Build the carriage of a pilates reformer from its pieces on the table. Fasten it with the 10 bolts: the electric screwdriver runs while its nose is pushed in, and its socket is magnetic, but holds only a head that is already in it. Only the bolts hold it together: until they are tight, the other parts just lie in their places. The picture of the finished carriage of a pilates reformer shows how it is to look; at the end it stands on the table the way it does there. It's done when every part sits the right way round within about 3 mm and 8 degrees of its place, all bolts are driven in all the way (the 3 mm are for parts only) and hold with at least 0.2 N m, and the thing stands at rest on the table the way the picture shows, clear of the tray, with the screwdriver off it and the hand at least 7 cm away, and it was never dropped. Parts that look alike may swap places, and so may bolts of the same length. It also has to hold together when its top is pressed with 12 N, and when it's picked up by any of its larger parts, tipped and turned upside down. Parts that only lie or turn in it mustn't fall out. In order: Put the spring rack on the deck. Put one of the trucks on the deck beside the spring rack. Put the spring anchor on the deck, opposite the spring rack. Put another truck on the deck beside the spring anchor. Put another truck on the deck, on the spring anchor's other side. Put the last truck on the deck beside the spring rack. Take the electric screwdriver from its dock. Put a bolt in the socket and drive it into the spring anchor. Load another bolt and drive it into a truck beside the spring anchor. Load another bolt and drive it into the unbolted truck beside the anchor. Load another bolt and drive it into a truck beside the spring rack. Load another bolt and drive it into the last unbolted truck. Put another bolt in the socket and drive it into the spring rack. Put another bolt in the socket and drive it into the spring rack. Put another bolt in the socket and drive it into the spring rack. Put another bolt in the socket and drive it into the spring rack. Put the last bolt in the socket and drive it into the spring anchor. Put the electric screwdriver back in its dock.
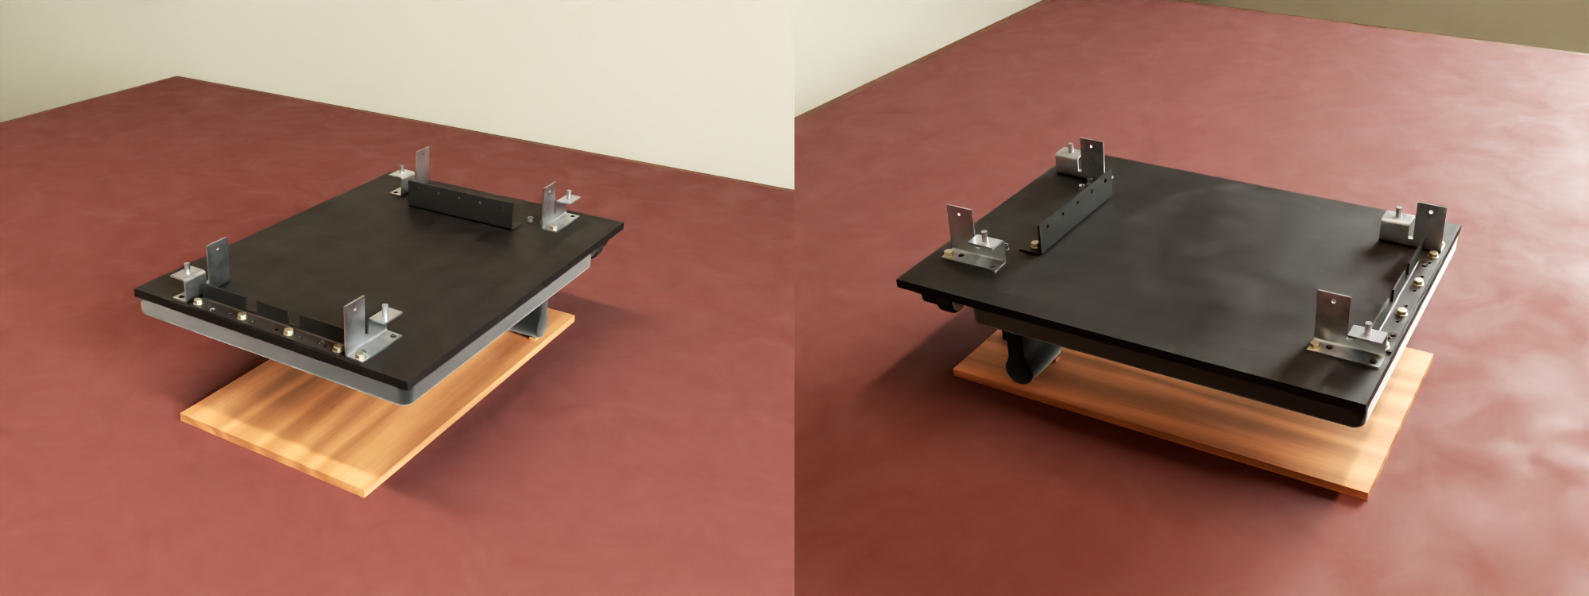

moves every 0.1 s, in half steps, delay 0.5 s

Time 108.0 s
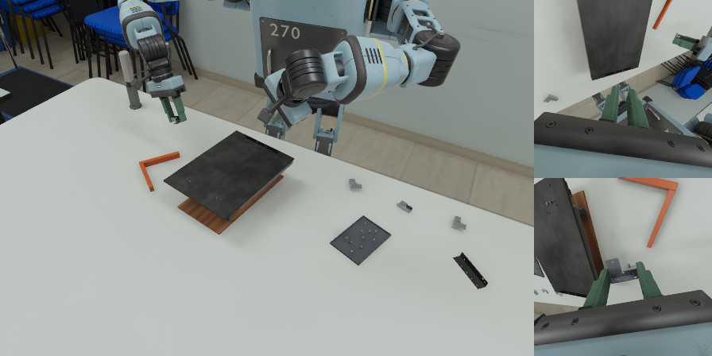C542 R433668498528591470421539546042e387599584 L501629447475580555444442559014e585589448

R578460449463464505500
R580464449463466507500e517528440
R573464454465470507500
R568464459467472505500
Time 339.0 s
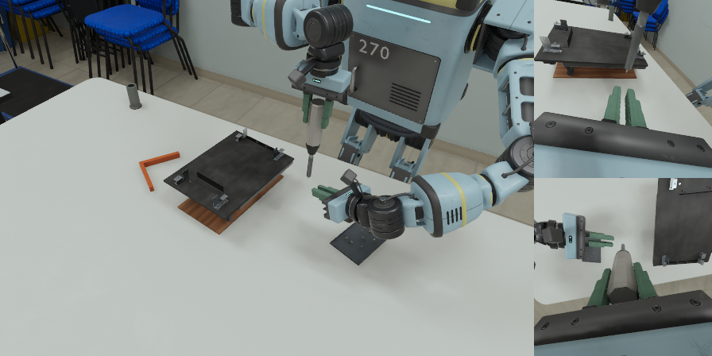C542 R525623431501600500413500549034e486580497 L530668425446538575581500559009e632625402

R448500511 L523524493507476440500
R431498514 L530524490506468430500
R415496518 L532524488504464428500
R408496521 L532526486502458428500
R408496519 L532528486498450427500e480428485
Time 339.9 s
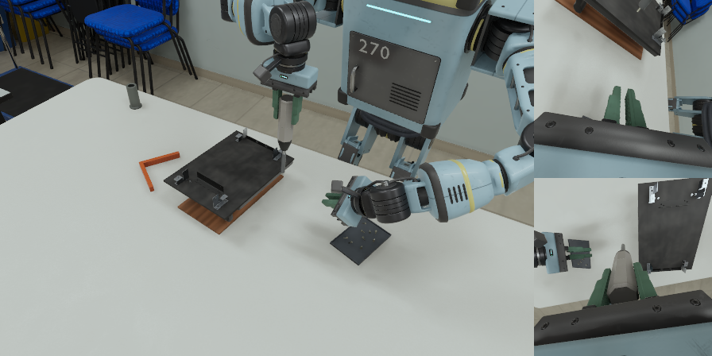C542 R506623435501600500413500549034e479580505 L538675422458565563545455577009e632611397

R417496518 L538526485482434445500
R413496518 L539526483477430448500
R408500519 L543528484475430452500
R417500516 L538530485479444465500e450476521
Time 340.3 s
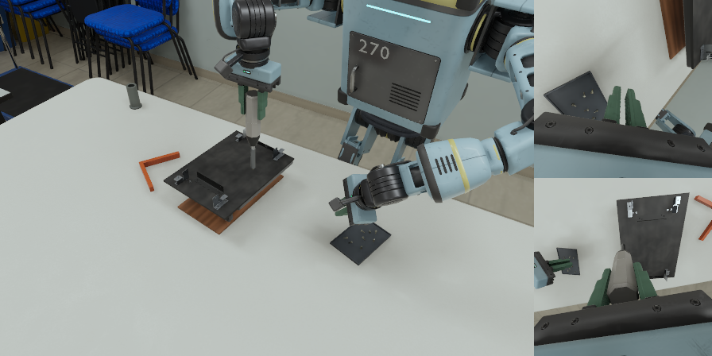C542 R487623439500600499413501549034e473581513 L546680419475586545482450585009e627596395

R428502512 L534532487483462477500e477504509
R442510508 L530538488490478486500e498526498
R454522508 L525540492495490493500e511536494
R471534508 L519532495
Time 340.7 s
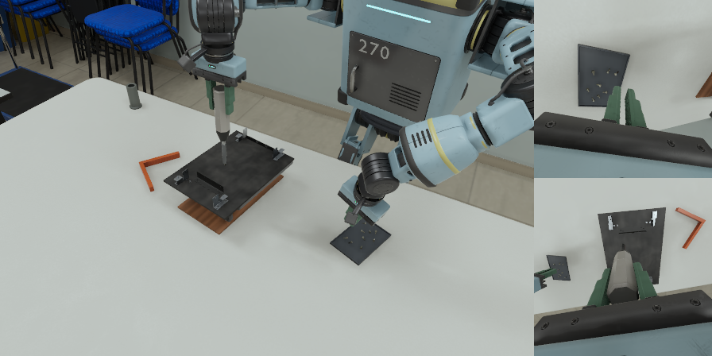C542 R469622443500600499413501549034e470581519 L555686415495597523427480565009e615582397

R485538506 L513520496e515522494
R495538503 L506512499
R500526500
R500516500
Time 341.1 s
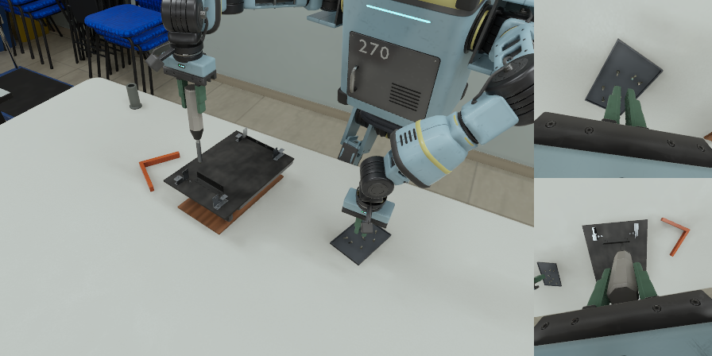C542 R453625446500600499413501549034e469581521 L562694413506599513411499546009e609581400

R502512502
hold
hold
hold
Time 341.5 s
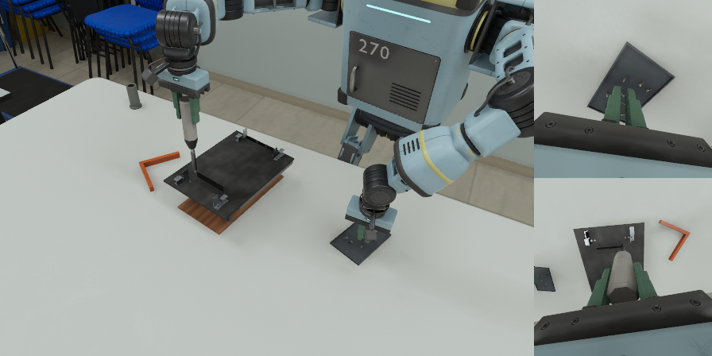C542 R450633447500600499413501549034e469585522 L564698412506599512411500545009e612587399

hold
hold
hold
hold
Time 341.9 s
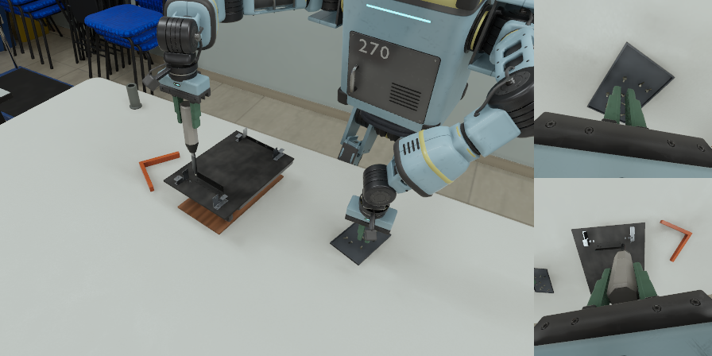C542 R450636447500600499413500549034e468587522 L564698412506599512411500545009e612587399

hold
hold
hold
hold
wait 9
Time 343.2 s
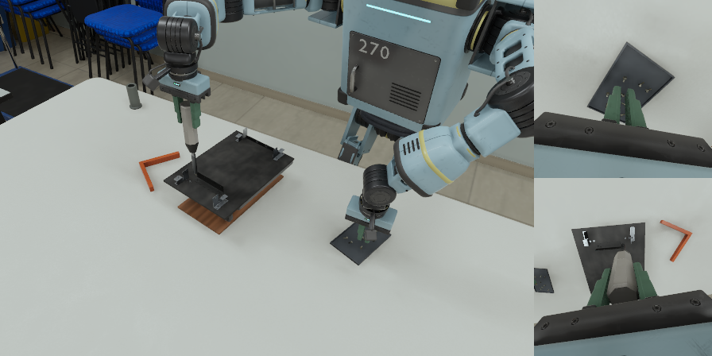C542 R450635447500600499413501549034e468587522 L564698412506599512411500545009e612587399

hold
hold
hold
hold
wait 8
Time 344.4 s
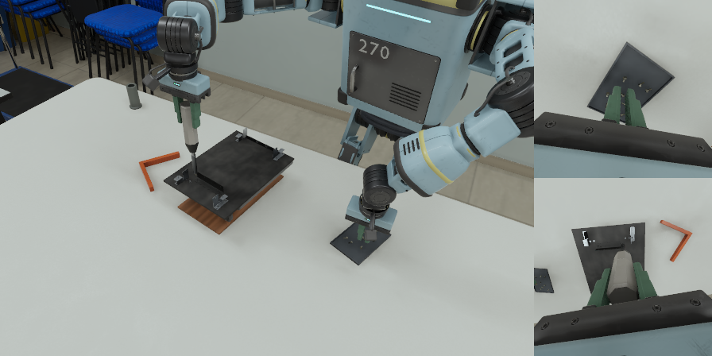C542 R450635447500600499413501549034e468587522 L564698412506599512411500545009e612587399

hold
hold
hold
hold
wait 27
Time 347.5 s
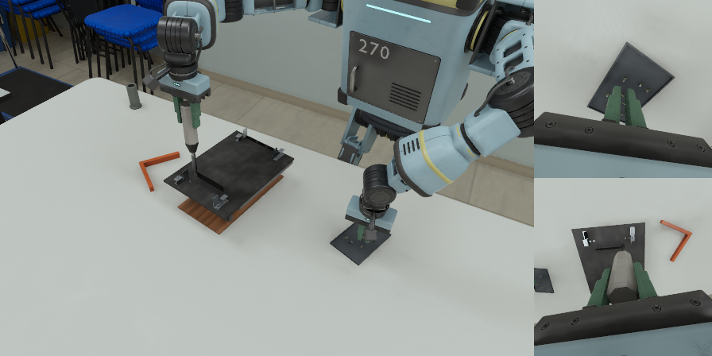C542 R450635447500600499413501549034e468587522 L564698412506599512411500545009e612587399

hold
hold
hold
hold
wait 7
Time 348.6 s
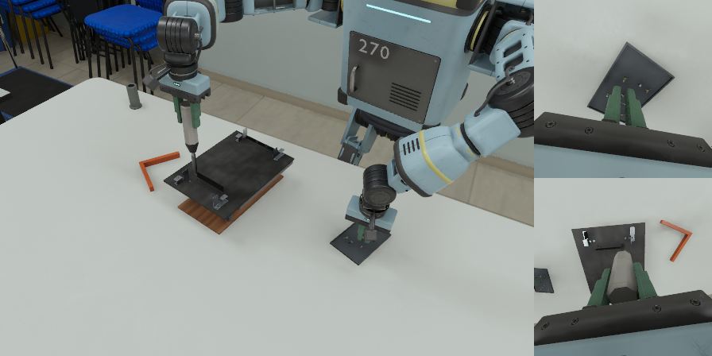C542 R450635447500600499413501549034e468587522 L564698412506599512411500545009e612587399

hold
hold
hold
hold
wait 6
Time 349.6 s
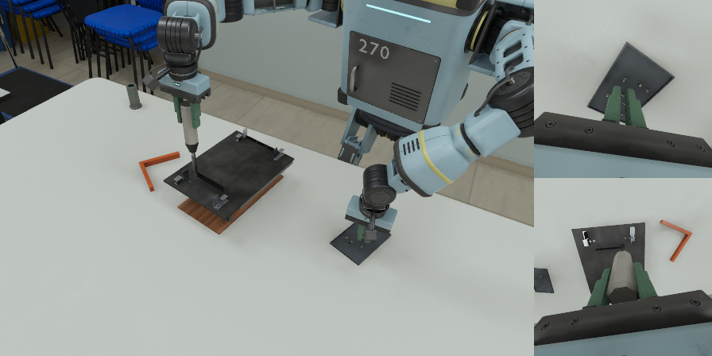C542 R450635447500600499413501549034e468587522 L564698412506599512411500545009e612587399

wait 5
R500498500 L500502500
R500500500 L502506500500502500500e507512497
R500504498 L502510500500504500500
R502508498 L500514500500506500500e508522497
R502508500 L498516500500506500500
R502510500 L502518500500504500500e508526499
R502506500 L500514500500504502500
R502504500 L502514498e508520499
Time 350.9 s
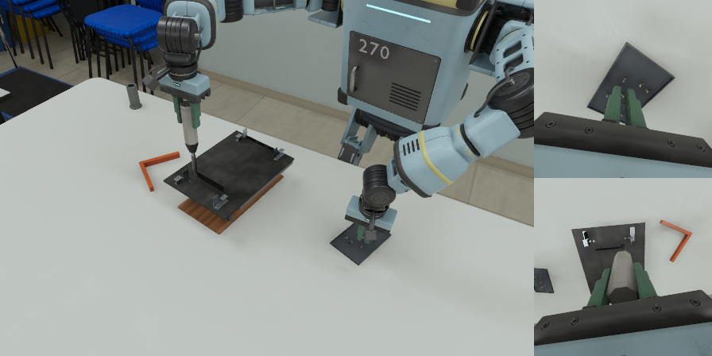C542 R450636447500600499413501549034e468587522 L564699412506599512411500546009e612588398

L500510500
L500506500e508516497
hold
hold
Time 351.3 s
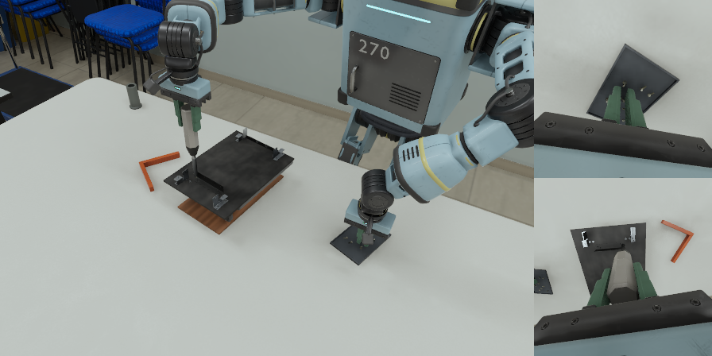C542 R450638447500600499413500549034e468588522 L564702412507599512413500549009e613593398

hold
L502504500502500500491
hold
L500504502500500500500
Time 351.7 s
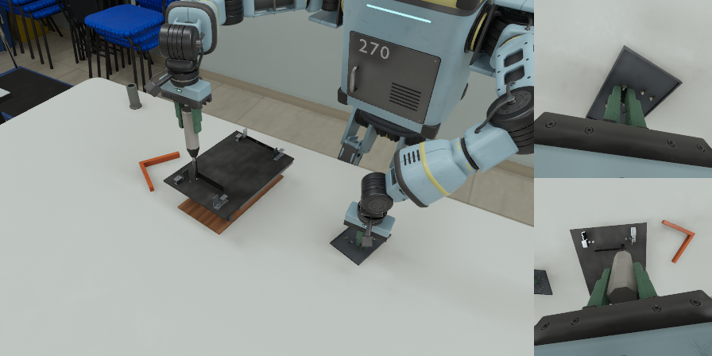C542 R451639447500600499413500549034e468588522 L564704412506599512413499550009e615596398

hold
hold
hold
hold
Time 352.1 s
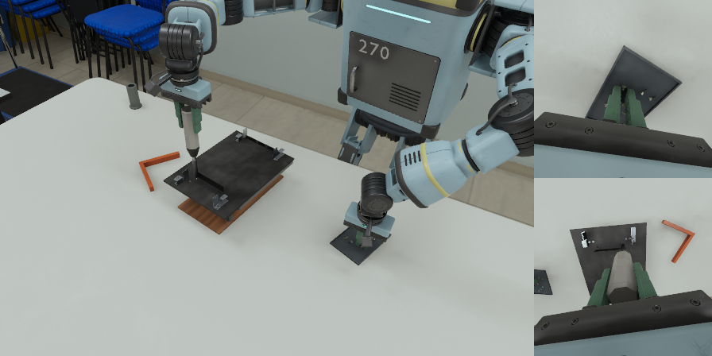C542 R451639447500600499413501549034e468588522 L564704412506599512413499550005e616597397

hold
hold
hold
hold
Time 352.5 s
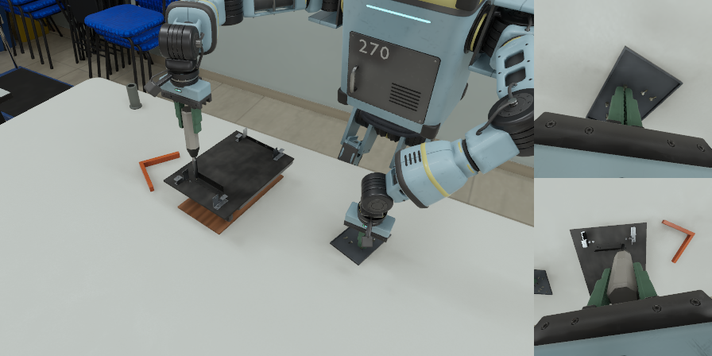C542 R451639447500600499413501549034e468588522 L564704412506599512413500550002e615597398

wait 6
L500502502
R500500500 L500500502e506506499
R500502502 L500496502
R502502502 L502484500e519504495
R502500500 L502470500e527502492
L502462502e527496492
R500498500 L500458502
L500466500
R498500500 L500478500
